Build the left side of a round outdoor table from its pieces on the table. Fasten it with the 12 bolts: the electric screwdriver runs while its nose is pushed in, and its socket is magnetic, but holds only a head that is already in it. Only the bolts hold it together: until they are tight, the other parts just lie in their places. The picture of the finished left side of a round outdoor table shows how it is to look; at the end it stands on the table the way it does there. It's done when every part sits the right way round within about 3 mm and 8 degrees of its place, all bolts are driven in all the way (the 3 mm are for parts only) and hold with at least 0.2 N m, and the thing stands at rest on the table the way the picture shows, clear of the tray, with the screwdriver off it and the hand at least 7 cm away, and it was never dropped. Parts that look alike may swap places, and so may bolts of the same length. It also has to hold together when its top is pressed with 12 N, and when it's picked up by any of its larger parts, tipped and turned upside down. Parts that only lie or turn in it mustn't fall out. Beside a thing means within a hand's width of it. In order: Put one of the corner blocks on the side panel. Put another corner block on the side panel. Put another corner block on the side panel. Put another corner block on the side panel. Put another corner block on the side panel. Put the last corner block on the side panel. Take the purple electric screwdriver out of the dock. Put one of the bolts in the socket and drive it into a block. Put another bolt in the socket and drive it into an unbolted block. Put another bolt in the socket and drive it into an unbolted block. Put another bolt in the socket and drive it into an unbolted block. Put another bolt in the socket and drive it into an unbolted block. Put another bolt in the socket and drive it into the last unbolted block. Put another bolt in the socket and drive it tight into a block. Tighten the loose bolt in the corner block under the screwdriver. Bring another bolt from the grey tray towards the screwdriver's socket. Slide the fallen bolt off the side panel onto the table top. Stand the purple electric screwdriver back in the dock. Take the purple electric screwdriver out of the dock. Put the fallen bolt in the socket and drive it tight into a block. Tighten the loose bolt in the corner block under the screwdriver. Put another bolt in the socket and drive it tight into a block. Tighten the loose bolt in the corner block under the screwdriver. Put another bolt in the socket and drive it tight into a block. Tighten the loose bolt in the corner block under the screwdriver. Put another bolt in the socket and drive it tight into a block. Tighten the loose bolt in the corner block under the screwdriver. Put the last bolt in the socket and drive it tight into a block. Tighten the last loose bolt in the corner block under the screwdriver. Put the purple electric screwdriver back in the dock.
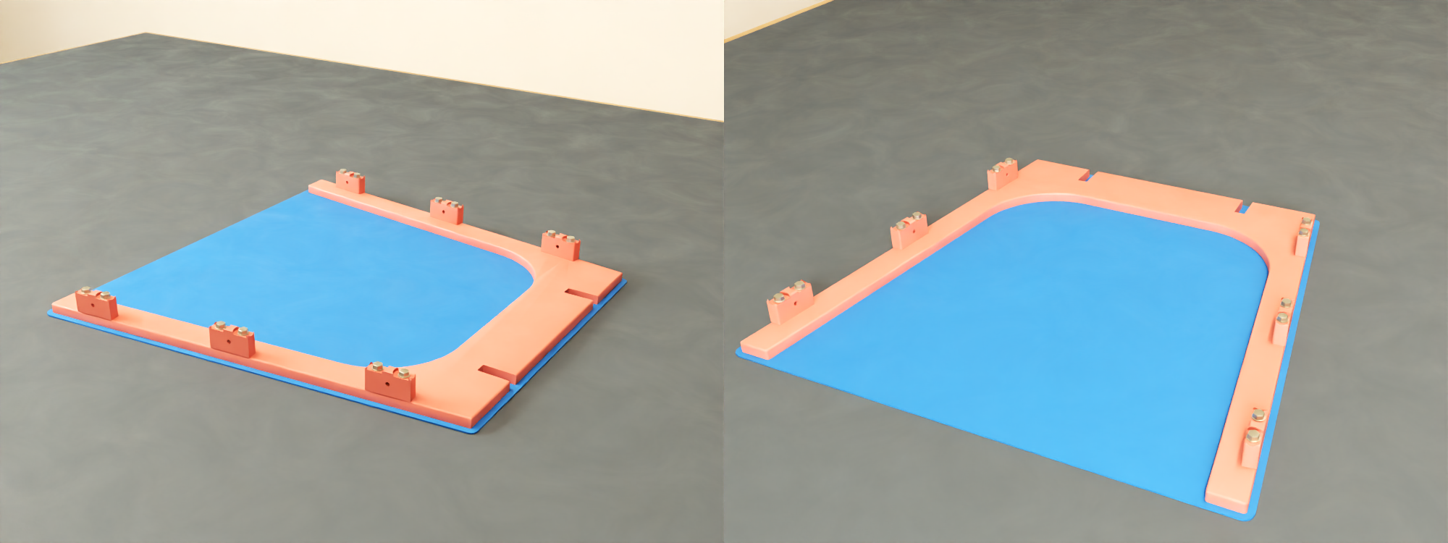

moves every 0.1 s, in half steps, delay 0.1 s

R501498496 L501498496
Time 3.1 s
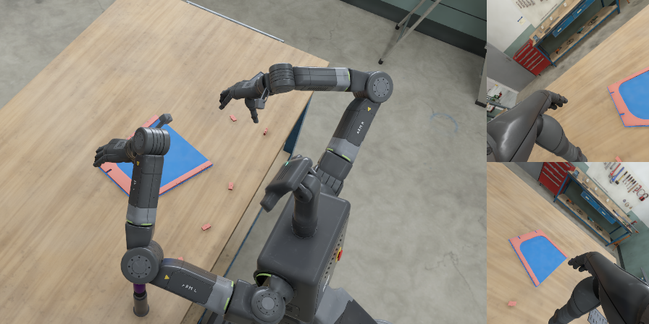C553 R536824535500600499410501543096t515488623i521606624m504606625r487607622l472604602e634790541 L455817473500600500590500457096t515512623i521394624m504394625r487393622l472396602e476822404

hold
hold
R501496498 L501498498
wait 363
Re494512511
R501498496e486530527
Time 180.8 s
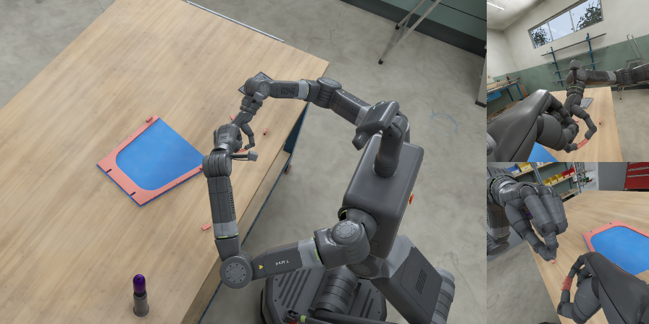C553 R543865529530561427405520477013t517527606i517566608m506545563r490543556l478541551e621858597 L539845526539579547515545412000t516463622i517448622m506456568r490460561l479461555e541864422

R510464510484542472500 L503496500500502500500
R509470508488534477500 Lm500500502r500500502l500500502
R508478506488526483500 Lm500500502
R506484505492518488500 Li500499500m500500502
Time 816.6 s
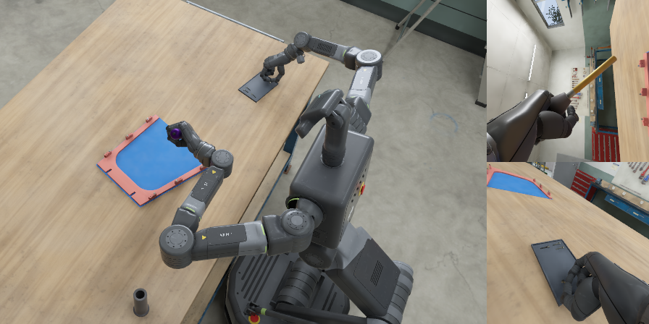C553 R577905652496597475400497505000t519540605i519553607m507545562r490543556l478542551e656837614 L478845523407536509510548413000t536437603i520464571m505465571r491470566l479471565e497839424

hold
hold
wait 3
R503498497
hold
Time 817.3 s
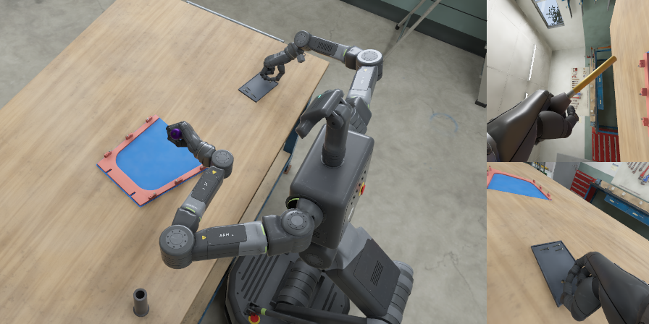C553 R577904652495597475400496505000t519540605i519553607m507545562r490543556l478542551e657837614 L478845523407536509510548413000t536437603i520464571m505465571r491470566l479471565e497839424

hold
Li501491487
hold
R501494498
R501484498
R499470494
R491456482497500500500
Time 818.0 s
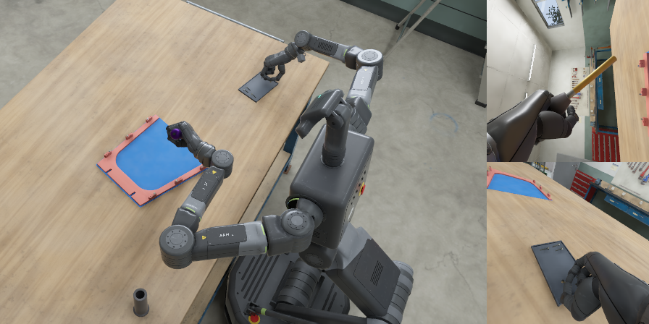C553 R577904652495597475400496505000t519540605i519553607m507545562r490543556l478542551e657836614 L478845523407536509510548413000t536437603i520464571m505465571r491470566l479471565e497839424

R478450467493500499500
R459456443487502497500
R444468420481502495500
R434478407478502495500
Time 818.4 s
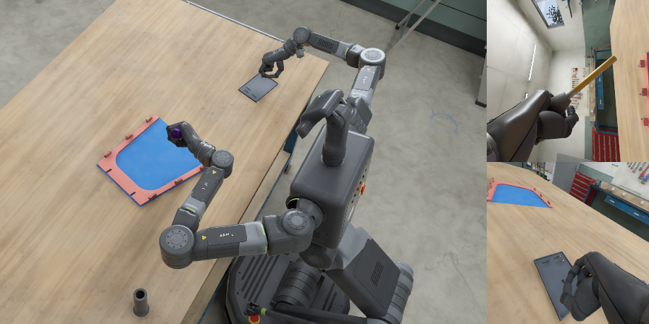C553 R573895646496595471400497505000t519540605i519553607m507545562r490543556l478542551e658835614 L478845523407536509510548413000t536437603i520464571m505465571r491470566l479471565e497839424

R431480408478504495500
R431482410478504495500 Ll499490484
R434484413478504495500
R433486412477504497500
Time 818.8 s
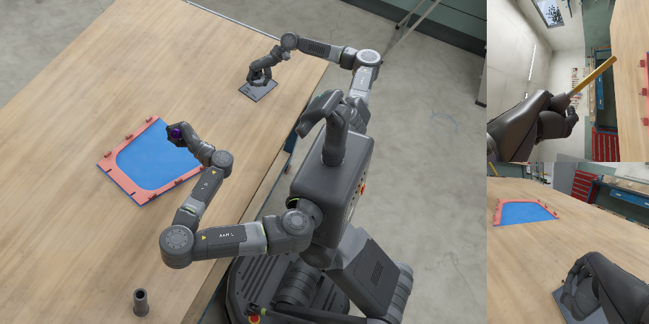C553 R561892630499591458400502507000t519540605i519553607m507545562r490543556l478542551e654838615 L478845523407536509510548413000t536437603i520464571m505465571r491470566l479471565e497839424

R434486410477504497500
R435488409478502495500e454524509
R435488409478502495500
R432488409478504495500
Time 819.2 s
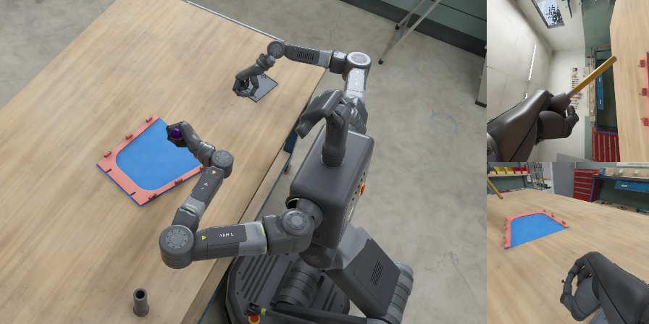C553 R547889610501582443401507509000t519540605i519553607m507545562r490543556l478542551e646844617 L478845523407536509510548413000t536437603i520464571m505465571r491470566l478471565e497839424

R434488413478504495500 Lm501491483
R437486413478504495500
R437486413478504495500
R434484410480504496500 Li502492486
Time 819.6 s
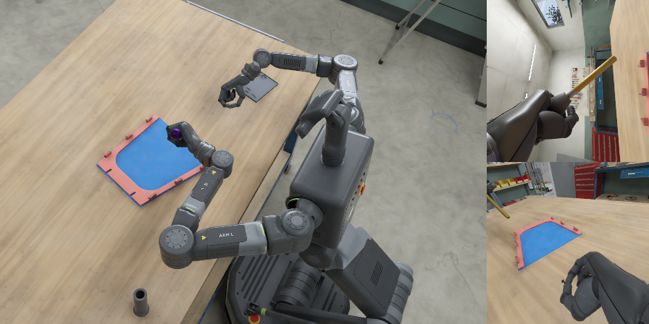C553 R535887594503574433401512509000t519540605i519553607m507545562r490543556l478542551e635849618 L478845523407536509510548413000t536437603i520464571m506465571r491470566l478471565e497839424

R431482410480502496500e429522496
R432484409478502495500 Ll500490483
R433486412478504495500
R442490419480504496500 Lr499487487
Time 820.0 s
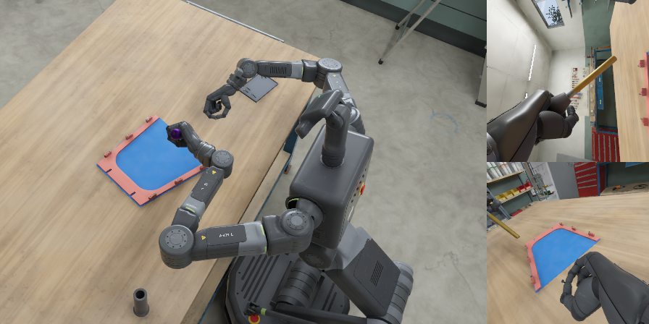C553 R520884574504562421402517509000t519540605i519553607m507545562r490543556l478542551e621854617 L478845523407536509510548413000t536437603i520464571m506465571r491470566l479471565e497839424

R452490432484504497500 Lm500491483
R465490448488502498500
R475490461491502498500 L503498500
R483494473493502499500 L506500508502504501500
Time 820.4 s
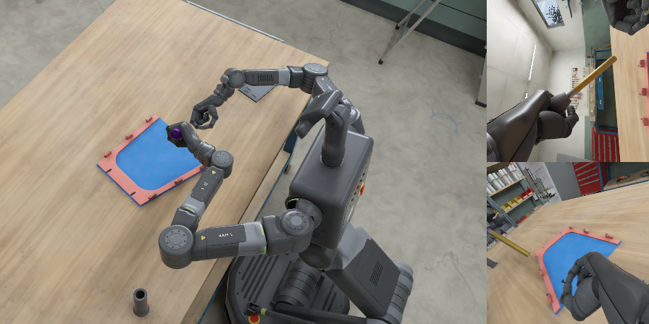C553 R510882560504552415403521508000t519540605i519553607m507545562r490543556l478542551e609859614 L478845523407536509510548413000t536437603i520464571m506465571r491470566l479471565e497839424

R488496483 L510506519502506504500
R495498491 L513522531
R498498496 L514536537502502501500
R500498497 L513538534
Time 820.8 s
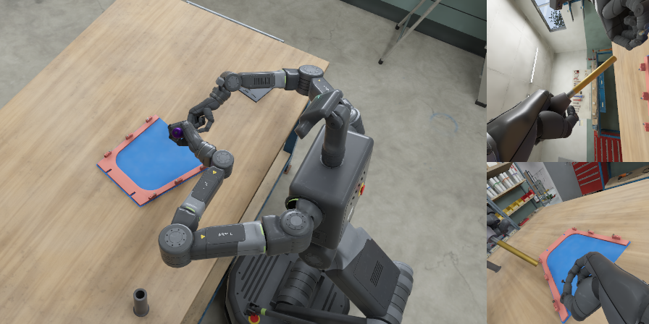C553 R507881556504549413403522508000t519540605i519553607m507545562r490543556l478542551e606860613 L479847527407534512507549413000t536437603i520464571m506465571r491470566l479471565e496841427

L513528526500502500500i501491487
R503496497500500500500 L510518516
L508512509e500504513
R501498498 L506506505r498487486
